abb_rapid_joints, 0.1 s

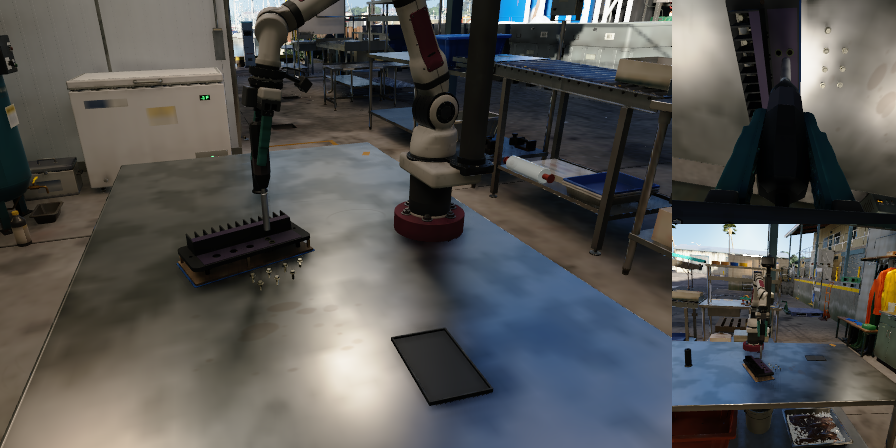R joints -5 14 104 -16 60 -20, 408 37 231, 19 2 -98, -16 99 -1, 33. Camera 518 965 480, -25 -88 -40, -96 29 -2
MoveAbsJ [-5.1,14.0,103.9,-15.8,59.6,-20.3], vmax, fine, tool0;
g_MoveTo 32.6;

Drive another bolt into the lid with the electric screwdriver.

MoveAbsJ [-10.1,15.5,103.4,-17.7,58.4,-7.1], vmax, fine, tool0;
g_MoveTo 0.1;
